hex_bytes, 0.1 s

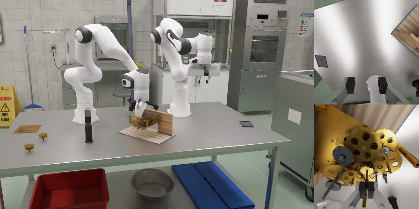R -91 525 1657, -3 100 9, -14 9 -99, 2. L 283 314 1706, 1 100 0, -100 1 -2, 38. Camera 663, 0 26 96, 100 -2 0

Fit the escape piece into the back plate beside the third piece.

800800800800800800FFF800800800800800800870
